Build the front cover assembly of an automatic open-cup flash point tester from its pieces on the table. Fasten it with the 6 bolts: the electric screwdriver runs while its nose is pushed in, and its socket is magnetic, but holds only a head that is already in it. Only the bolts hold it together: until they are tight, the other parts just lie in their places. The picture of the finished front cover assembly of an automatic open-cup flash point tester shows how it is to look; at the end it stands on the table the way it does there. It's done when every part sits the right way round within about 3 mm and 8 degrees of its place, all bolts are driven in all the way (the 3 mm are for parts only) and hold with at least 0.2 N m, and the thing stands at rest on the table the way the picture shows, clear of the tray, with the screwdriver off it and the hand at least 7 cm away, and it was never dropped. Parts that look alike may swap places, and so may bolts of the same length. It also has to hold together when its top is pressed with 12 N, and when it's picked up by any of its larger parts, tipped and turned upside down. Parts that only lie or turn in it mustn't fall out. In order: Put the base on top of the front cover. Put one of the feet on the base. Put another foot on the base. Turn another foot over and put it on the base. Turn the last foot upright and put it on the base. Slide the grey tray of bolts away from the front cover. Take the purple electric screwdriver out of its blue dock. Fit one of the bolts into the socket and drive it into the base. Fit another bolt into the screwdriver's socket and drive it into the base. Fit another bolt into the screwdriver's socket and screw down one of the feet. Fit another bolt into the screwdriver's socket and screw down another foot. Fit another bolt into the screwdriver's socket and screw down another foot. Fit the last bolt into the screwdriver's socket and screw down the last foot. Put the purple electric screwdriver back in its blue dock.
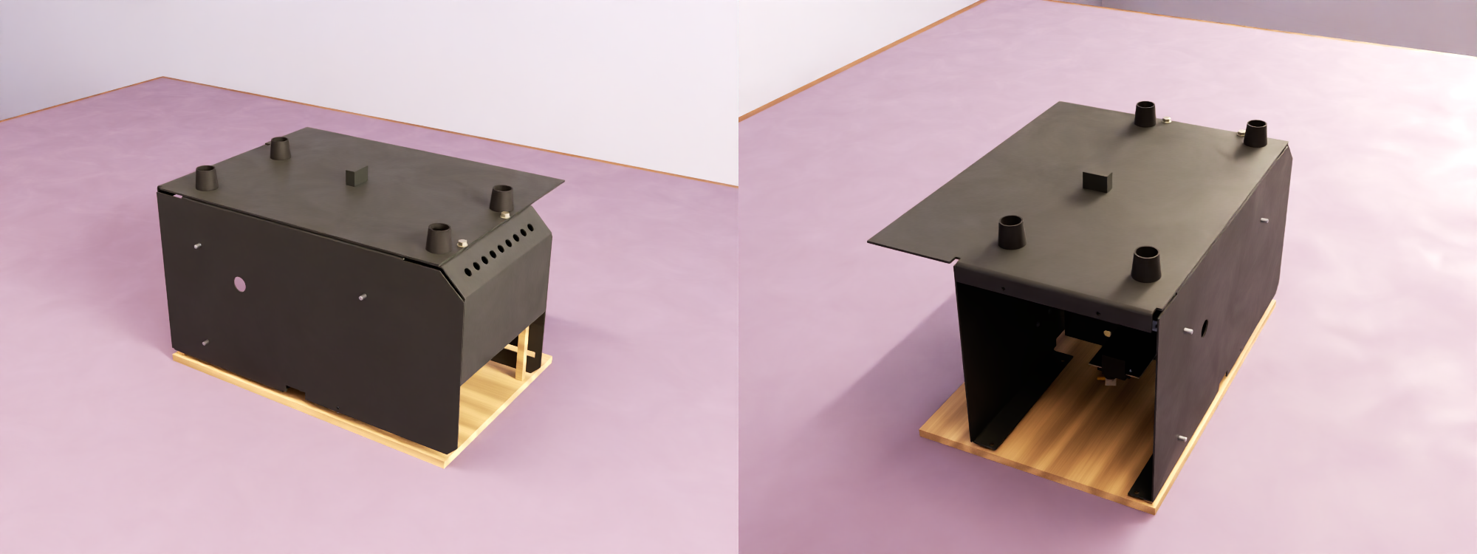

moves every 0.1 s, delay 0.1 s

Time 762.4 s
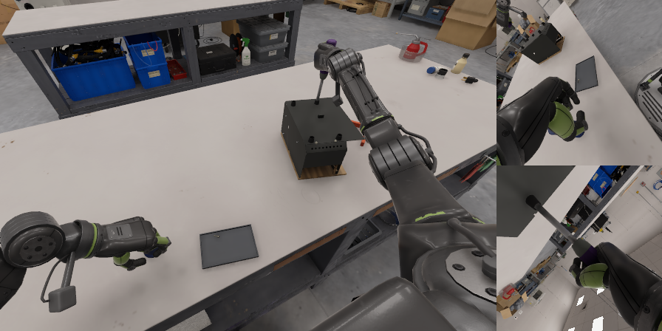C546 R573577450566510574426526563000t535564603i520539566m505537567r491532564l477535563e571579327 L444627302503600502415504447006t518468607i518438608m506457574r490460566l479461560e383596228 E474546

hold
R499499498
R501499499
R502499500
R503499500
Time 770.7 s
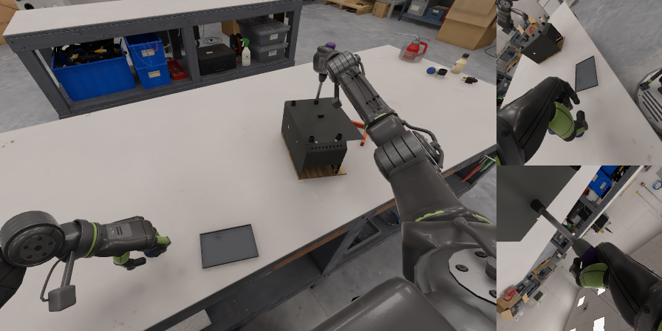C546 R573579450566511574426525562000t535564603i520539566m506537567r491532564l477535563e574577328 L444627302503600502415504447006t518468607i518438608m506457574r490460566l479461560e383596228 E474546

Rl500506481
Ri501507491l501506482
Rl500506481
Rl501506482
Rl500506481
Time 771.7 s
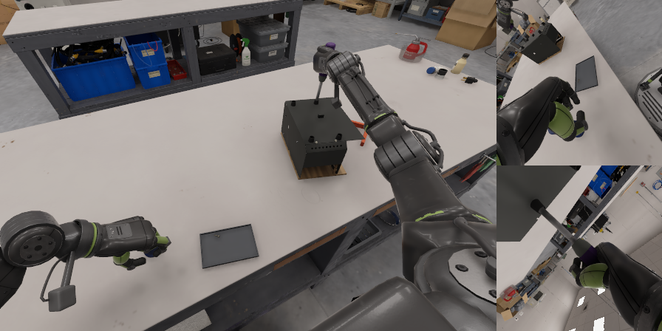C546 R573579450566511574426525562000t535564603i521539566m506537567r491532564l477535563e574577328 L444627302503600502415504447006t518468607i518438608m506457574r490460566l479461560e383596228 E474546

Ri500508491l500506481
Rl501506482
Rl500506481
Rl501506482
Rl500506481
Rl501506482
Rl500506481
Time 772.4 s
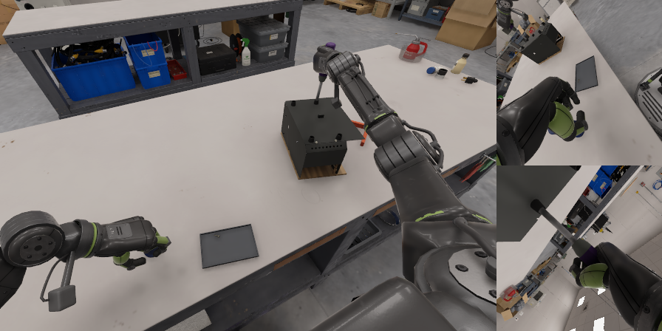C546 R573579450566511574426525562000t535564603i520539566m506537567r490532564l476535563e574577328 L444627302503600502415504447006t518468607i518438608m506457574r490460566l479461560e383596228 E474546

Rl501506482
Rl500506481
Rl501506482
Rl501506481
Rl501506482
Rr499511488l500506481
Rl501506482
Rl500506481
Rl501506482
Rl500506481
Rl501506482
Ri501507491l500506481
Rl501506482
Rl500506481
Rl501506482
Rl500506481
Rl501506482
Rl500506481
Rl501506482
Rl500506481
Rl501506482
Rl500506481
Rl501506482
Rl500506481
Rl501506482
Rm499509490l501506481
Rl501506482
Rl500506481
Rl501506482
Rl500506481
Rl501506482
Rl500506481
Rl501506482
Rl500506481
Rl501506482
Rl500506481
Rm500509490l501506482
Rl500506481
Rl501506482
Rl500506481
Rl501506482
Rl500506481
Rl501506482
Rl500506481
Rr499510488l501506482
Rl501506481
Rl501506482
Rl500506481
Rl501506482
Rl500506481
Rl501506482
Rl500506481
Rl501506482
Rl500506481
Rl501506482
Rr498510488l500506481
Rl501506482
Rl500506481
Rl501506482
R500503499l500506481 L502500501500499500500t499507501i499494499
R499499498l501506482 L508504506500496500500
R498495497l500506481 L515509511501493499500
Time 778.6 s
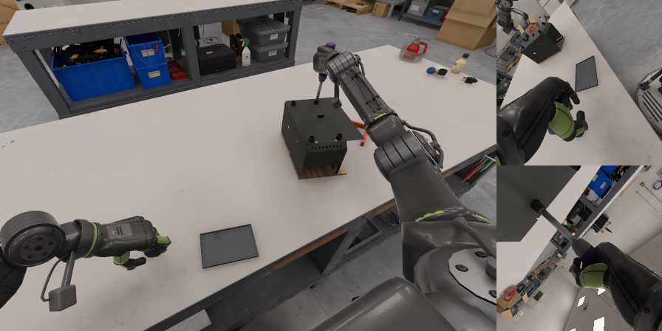C546 R573579450566511574426525562000t535564603i520539566m505537567r491532564l477535563e574576328 L445628303503600502416504446010t517471607i517435608m506456574r490460566l479461560e384597229 E474546

R499489497l501506482 L522513518502490499500t500502499i500498500
R500483495l500506481 L527515523502487498500
R503472490i500507490l501506482 L529516525502485498500
R504472481l500506481 L530517525502485499500
R497484468504499498500l501506482 L531517525503485499500
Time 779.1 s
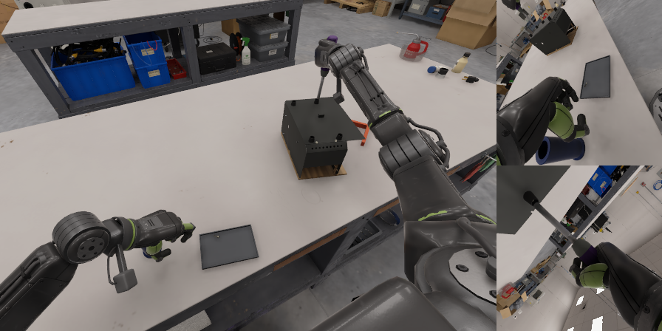C546 R573572447567510574426526563000t535564603i520539566m505537567r491532564l477535563e577575326 L457635312505600505428507431015t517474606i517431607m506456574r490460566l479461560e393604235 E474546

R488496458508498496500l500506481 L529517524503486498500
R482501454511498494500r499511488l501506482 L522513519502489499500
R479501453512498494500l500506481 L515509512501492499500
R477500452513498494500i501508491l501506482 L507504505
R478499451513498494500l500506481 L501501501501499500500
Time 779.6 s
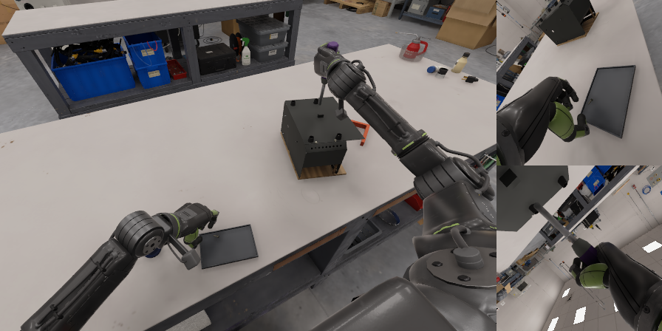C546 R566569427564493577426522563000t535564603i520539566m505537567r491532564l477535563e592583313 L470643325506599508446510417015t517474606i517431607m506456574r490460566l479461560e407613242 E474546

R479500452512499494500l501506482
R479500454512499494500l500506481
R478500455513498494500m500509491l501506482
R478499455513498494500l500506481
R476500455512499494500l500506482
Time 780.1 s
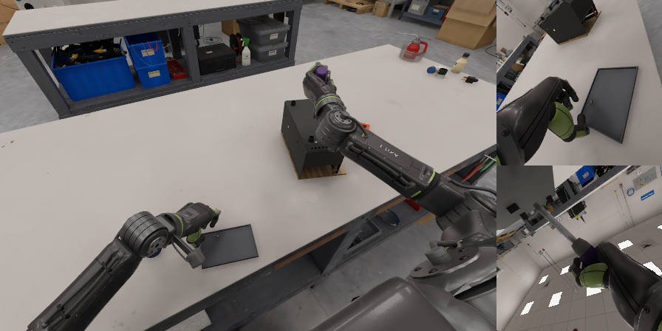C546 R553568399557465575425515564000t535564603i520539566m506537567r491532564l477535563e600592298 L471644325506599509446511416015t517474606i517431607m506456574r490460566l479461560e408613243 E474546

R475500455513499494500l500506481
R476502455513498494500l500506482
R477505455513498494500l500506481
R477507456513499494500l501506482
R476509457513498493500l500506481
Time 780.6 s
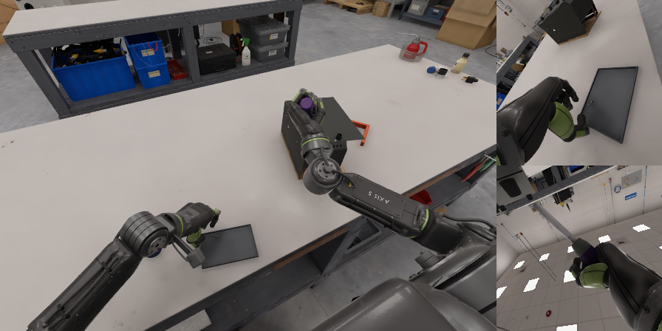C546 R541569377549445567423509564000t535564603i520539566m506537567r491532564l477535563e599601290 L471644326506599509446511416015t517474606i517431607m506456574r490460566l479461560e408613243 E474546

R477512458512496492500l501506482
R477514458511495492500i500508491l500506481
R477516458509492490500l500506482
R476518458507490488500l500506481
R476520460506489487500l500506482
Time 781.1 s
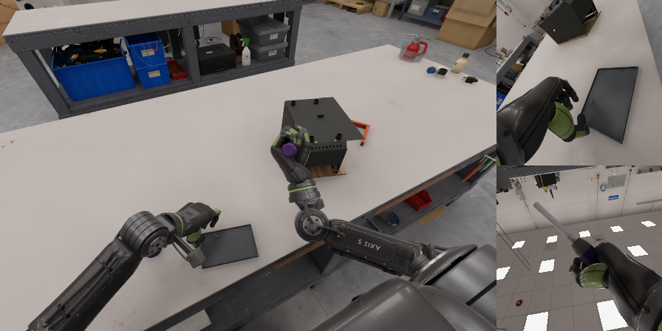C546 R528576354534426558419508558000t535564603i520539566m506537567r491532564l477535563e599606281 L471644326506599509446511416015t517474606i517431607m506456574r490460566l479461560e408613243 E474546

R476522461506489486500m499509491l500506481e510490496
R477524462506489486500l501506482
R478526463506488487500l500506481 L500499499
R478528463506488487500r498510488l501506482
R478528464507489487500l500506481
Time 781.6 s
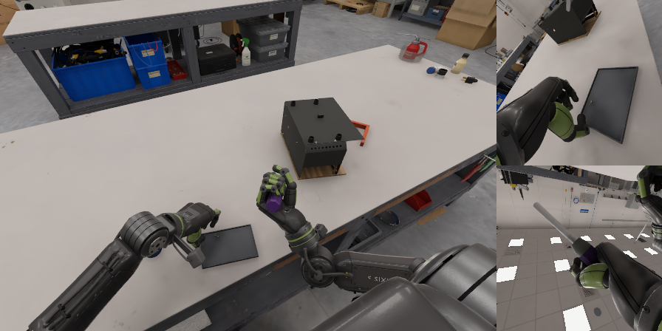C546 R513590331499415553412525539000t535564603i520539566m505537567r491532564l477535563e604602277 L471644326506599509446511416015t517474606i517431607m506456574r490460566l479461560e408613243 E474546

R478527466507489487500l501506482
R479526468506488486500l500506481
R482524469506488486500l501506482
R486523469506488486500l500506481
R489522470506488486500i501508492l501506482
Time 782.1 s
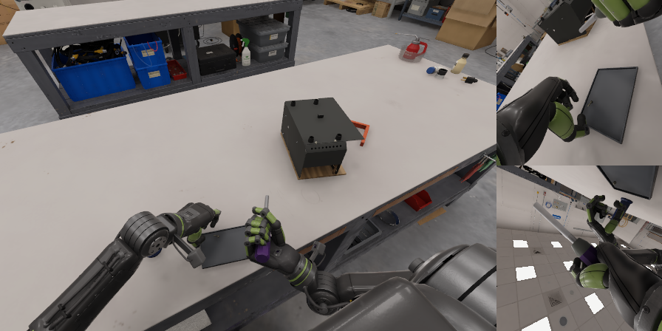C546 R502603315471413541413541526000t535564603i520539566m505537567r491532564l477535563e604602278 L471644326506599509446511416015t517474606i517431607m506456574r490460566l479461560e408613243 E474546

R491522471506489486500m500509490l500506481
R493522471506490486500l501506482
R496522470507491485500l500506481
R500521471508491485500l500506482
R503520473507491485500l500506481
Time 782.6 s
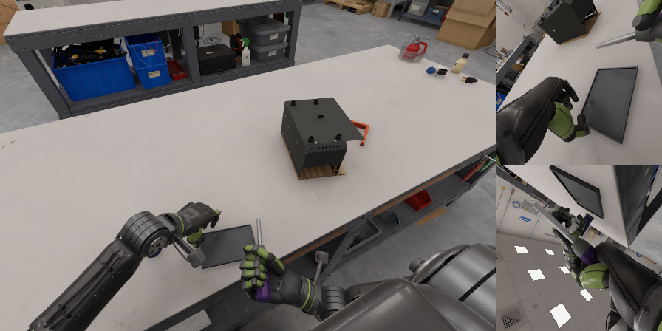C546 R497616298443421523422561515000t535564603i520539566m506537567r491532564l477535563e606598279 L471644326506599509446511416015t517474606i517431607m506456574r490460566l479461560e408613243 E474546

R507519475507492485500l501506482
R511518475507492485500i501508491l500506481 L499499499
R513517477507491485500l501506482
R513516478507491485500l500505481
R512515478507491485500l501506482
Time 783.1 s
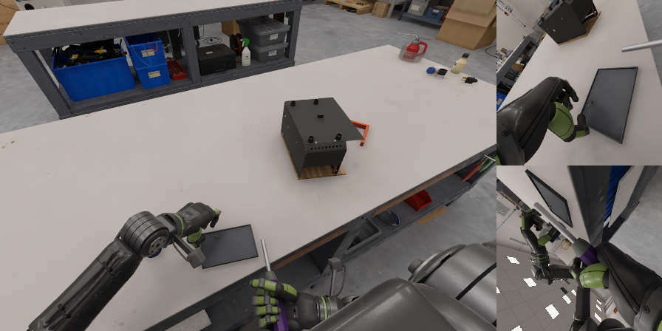C546 R502629282419441500442580513000t535564603i520539566m506537567r491532564l477535563e612588282 L471644326506599509446511416015t517474606i517431607m506456574r490460566l479461560e408613243 E474546

R511514478507492486500l500505481
R509511482506494489500m499509490l501506482
R506507488504496492500l500505481
R502503494l501506482
R500500498l500505481
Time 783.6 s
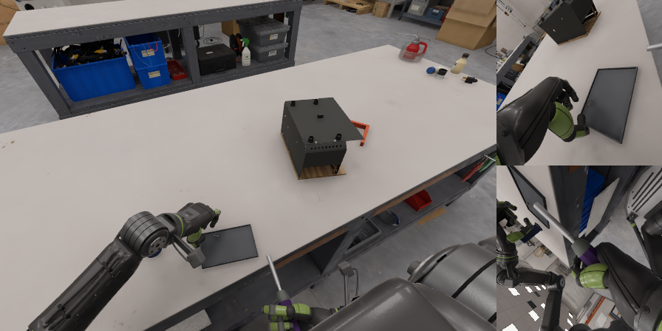C546 R506637273410459486457589516000t535564603i520539566m505537567r491532564l477535563e614583283 L471644326506599509446511416015t517474606i517431607m506456574r490460566l479461560e408613243 E474546

R499499499500499499500r499511488l501506482
Rl500505481
R499499500501500499500l501506482
Rl501505481
Rl501506482
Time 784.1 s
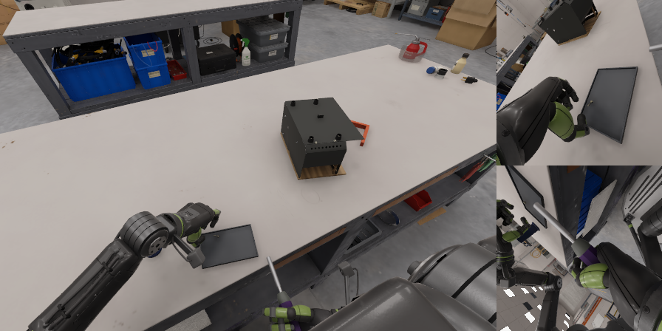C546 R506637273410460485458589516000t535564603i520539566m505537567r491532564l477535563e614583283 L471644326506599509446511416015t517474606i517431607m506456574r490460566l479461560e408613243 E474546

Rl500505481
Rl501506482
Rl501505481
Rm500509490l501506482
Rl500505481
Rl501506482
Rl500505481
Rl501505482
Rl500505481
Rl501506482
Rl501505481
Rl501506482
Rl500505481
Rl500505482
Rl500505481
Ri500508491l501506482
Rl501505481
Rl501506482
Rl500505481
Rl501505482
Rl500505481
Rl501506482
Rl501505481
Rl501506482
Rl500505481
Rr498510488l501505482
Rl500505481
Rl501506482
Ri501507491l500505481
Rl501506482
Rl501505481 L502502499
Rl501506482 L506507500500499500500
Rl500505481 L508511500
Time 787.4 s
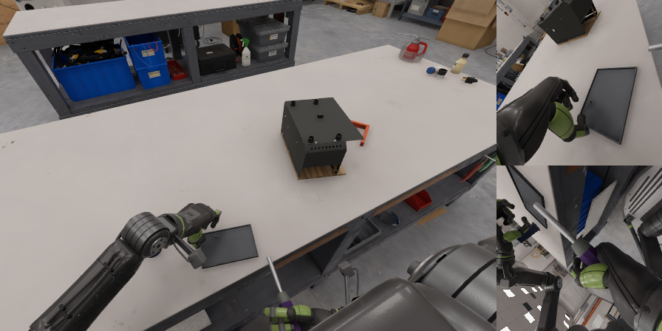C546 R506637273410460485458589516000t535564603i520539566m506537567r491532564l477535563e614583283 L472645326506599509447511416015t517474606i517431607m506456574r490460566l479461560e409614243 E474546

Rl501505482 L507511500500499500500
Rl500505481 L504510499
Rl501506482 L501508500
Rl501505481 L499506500
Rl501506482
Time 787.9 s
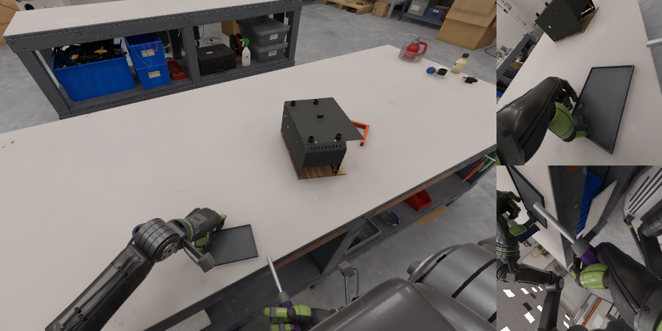C546 R506637273410460485458589516000t535564603i520539566m506537567r491532564l477535563e614583283 L474650326506599509448511416015t517474606i517431607m506456574r490460566l479461560e412616243 E474546

Rl500505481
Rl501505482 Lt500501500
Rl500505481
Rl501506482
Rm499509491l501505481
Rl501506482 L499502499
Rl500505481 Lt500502501
Rr499511488l501505482 L498502499
Rl501505481 Lt499500500i500501500
Rl501504482 L498502499t499497499i500503499m500500499r500500499l500500499
Rl502504482 L498503499t500495498i501505498m500500497r500500497l500500497
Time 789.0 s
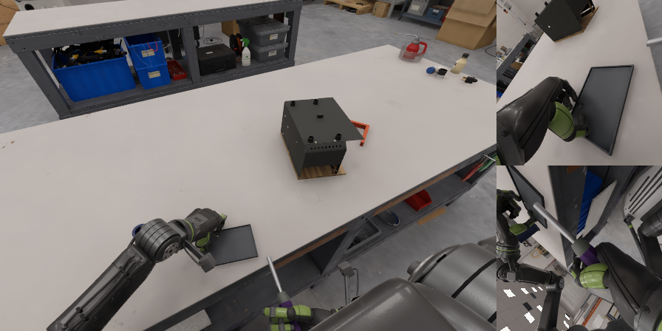C546 R506637273410460485457589516000t535564603i520539566m505537567r491532564l477535563e614583283 L475651326506599509447511416015t518474606i517432607m506456574r490460566l479461560e412616243 E474546

Rl501504482 Lt500494499i501506498l501500497
Lm500500497r500500497
Rm500509490 Lt500497500i500503500m500500497r500500497l501499497
L499502500m500500497
Lt500497500i500503500m500500497r500500497
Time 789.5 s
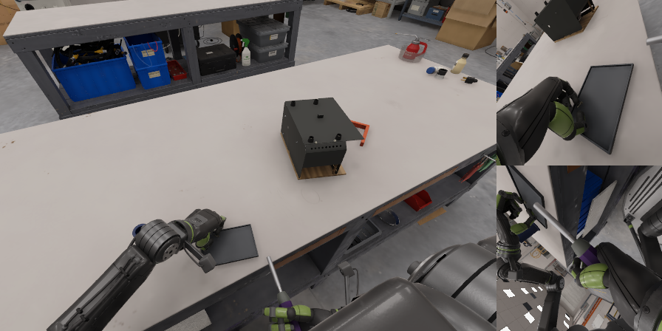C546 R506637273410460485457589516000t535564603i520539566m505537567r491532564l477535563e614583283 L475651326506599509448511416006t518468605i518438606m506456570r490460562l479461556e412616243 E474546

Li500502500m500500497r500499497l500500498
Lt501496500i501504500m500500497l500500498
L498502500t501496500m500500497r500499497l500500498
L498500499i500503500l500499498
L499501499t500499501m500499498r500499498
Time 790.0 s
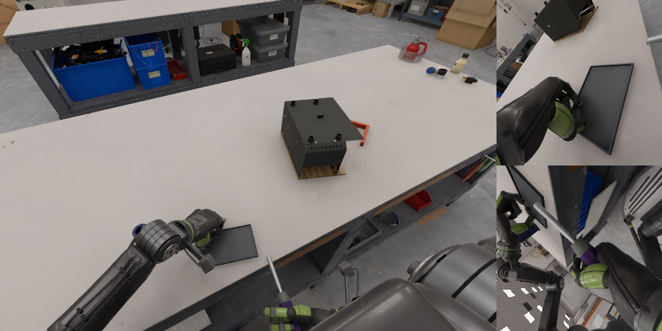C546 R506637273410460485458589516000t535564603i520539566m506537567r491532564l477535563e614583283 L474652326506599509447511416000t518463604i519442606m506456565r490459558l479460553e412616243 E474546

Lt500502501i500499501
Rl502504482 L499502499i500498501m500499501r500499501l500500501
Lt499504502i499497502m500500503r500500502l500500502
Lm500501504r500500503l500501503
Rl501504482 L499503500i499497501m500501504r500501504l500501503
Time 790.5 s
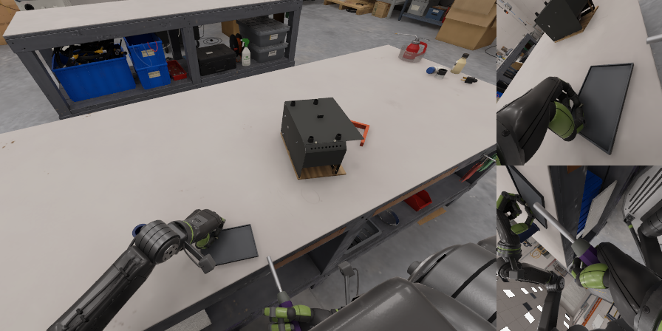C546 R506637273410460485458589516000t535564603i520539566m506537567r491532564l477535563e614583283 L475652326506599509447511416000t518463604i519443606m506456565r490458558l478459553e412616243 E474546

Rl500506482 Lt500500501i500501500m500500503
Rl500506481 Lt500498501i500502500m500500501r500500501
Rl500506482 L498503499t501496500i501504499m500499498r499499498l501499499
Rl500506481 Lt501496499i501504499m500500497l501499498
Rl500506482 Lm500500497r500500497
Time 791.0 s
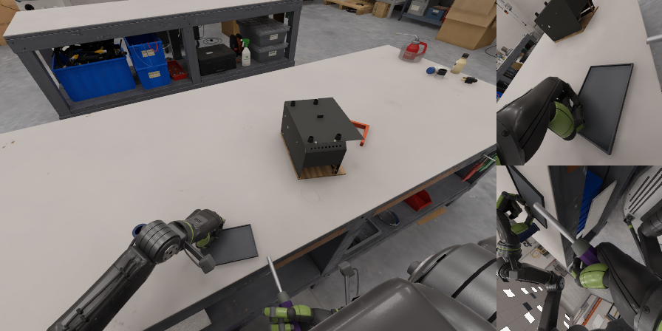C546 R506637273410460485457589516000t535564603i520539566m506537567r491532564l477535563e614583283 L474652326506599510447511416000t518460604i519444606m506456566r490458560l479459554e412616242 E474546

Rl500506481 Lt500498499i500503499m500500497r500499497l500499498
Rl501506482 L499505499i500503499
Rl500506481 Lt500497499m500499498r500499498l500499498
Rl501506482 L498504499
Rl500506481
Rl501506482 L498503499i500503499
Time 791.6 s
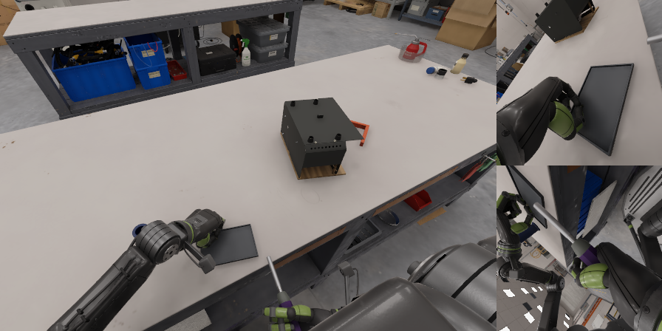C546 R506637273410460485457589516000t535564603i520539566m506537567r491532564l477535563e614583283 L475652327506599510447512416000t518460604i519445606m506455563r490457556l478458551e412616243 E474546

Rl500506481
Rl500506482 Li501504499
Rl500506481
Rr498511489l500506482
Ri500508491l500506481 Lt500496499e514511493
